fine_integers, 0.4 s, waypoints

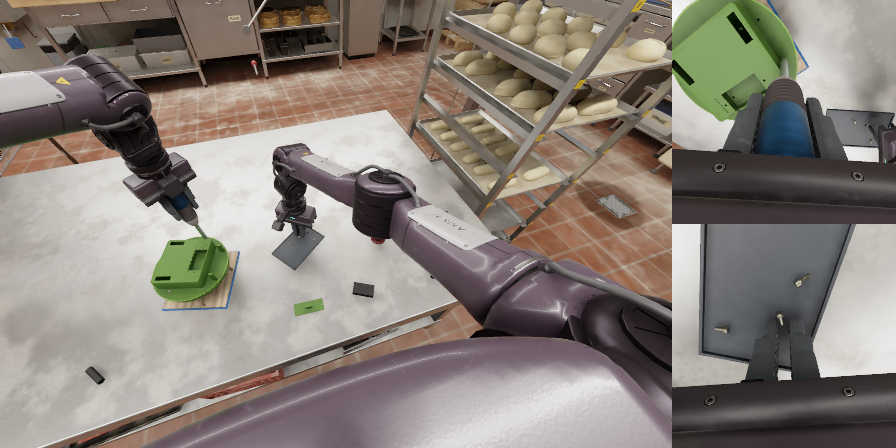R 601 -56 15, -1 0 -100, 58 81 -1, 9. L 593 195 233, 0 0 -100, 58 -82 0, 34. Base. Head -18 53. Camera 128 -22 678, 57 -19 -80, -31 -95 0
60074,-5611,1509,-9556,-29868,110,894,59331,19528,23292,-29891,-9520,-34,3421,0,0,0,-3166,9242

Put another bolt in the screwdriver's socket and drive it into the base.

60066,-5562,1346,-9527,-29892,94,14,59353,19460,23284,-29884,-9519,-34,38,2,5,5,-3166,9242
